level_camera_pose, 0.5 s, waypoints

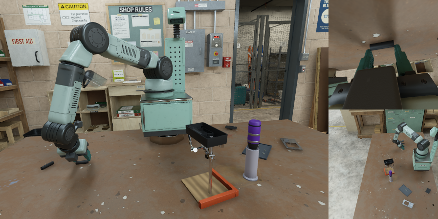R -367 363 675, -9 76 64, -99 0 -13, 48. Camera 391, -1 24 97, 100 4 0
R408591419491576564401500487048

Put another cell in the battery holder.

R413578415495578562400498494038
